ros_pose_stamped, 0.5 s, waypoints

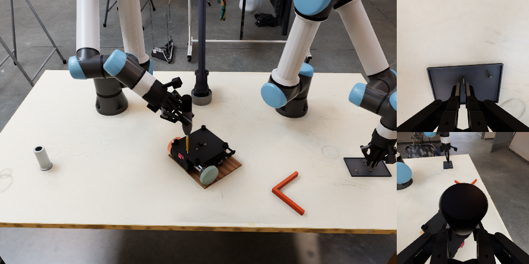R 473 -46 266, 14 76 -63, 98 -17 0, 33. L 446 643 43, -3 1 -100, -5 -100 0, 8. Camera 1334 13 937, -76 -2 -65, -2 100 0
right_pose: {position: {x: 0.4729, y: -0.0460, z: 0.2658}, orientation: {x: -0.691, y: -0.580, z: -0.331, w: 0.275}}
right_gripper: {position: 0.0329}
left_pose: {position: {x: 0.4459, y: 0.6433, z: 0.0426}, orientation: {x: -1.000, y: 0.025, z: 0.016, w: 0.003}}
left_gripper: {position: 0.0080}

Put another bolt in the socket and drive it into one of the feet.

right_pose: {position: {x: 0.4729, y: -0.0463, z: 0.2597}, orientation: {x: -0.693, y: -0.579, z: -0.329, w: 0.277}}
right_gripper: {position: 0.0232}
left_pose: {position: {x: 0.4455, y: 0.6429, z: 0.0295}, orientation: {x: -1.000, y: 0.025, z: 0.016, w: 0.003}}
left_gripper: {position: 0.0090}
